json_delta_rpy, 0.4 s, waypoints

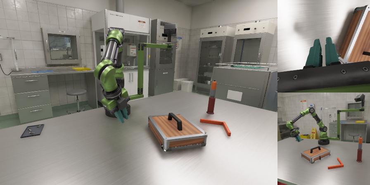R 335 -170 129, -16 41 -90, -7 90 42, 13. Camera 826 -476 386, -76 60 -25, 62 79 1

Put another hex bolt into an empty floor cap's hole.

{"arm": {"position": {"x": -115.4, "y": -115.3, "z": -12.4}, "rotation": {"roll": -0.7, "pitch": 19.6, "yaw": -12.3}}}
